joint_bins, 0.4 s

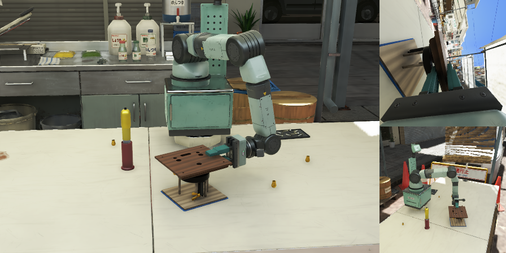R joints -22 75 11 100 -90 98 -95, 458 -8 111, 41 -91 -5, 2 -4 100, 24. Camera 1838 -210 707, -94 9 -33, 9 100 1

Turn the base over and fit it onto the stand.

128 130 128 126 128 128 128 0
